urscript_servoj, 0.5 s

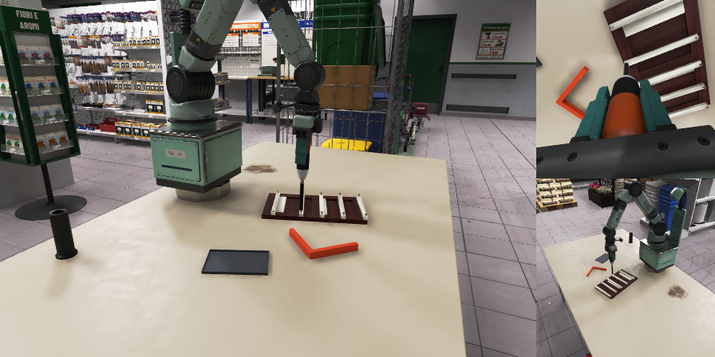R joints 15 31 11 120 -12 34 -2, 395 -73 192, -6 0 -100, -12 99 0, 36. Camera 700 -980 450, -39 86 -32, 91 41 0
servoj([0.2621, 0.5367, 0.1961, 2.0904, -0.2016, 0.5936, -0.0390])
rq_move(157)

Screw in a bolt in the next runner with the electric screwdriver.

servoj([0.2609, 0.5432, 0.1937, 2.0908, -0.2042, 0.5856, -0.0381])
rq_move(251)
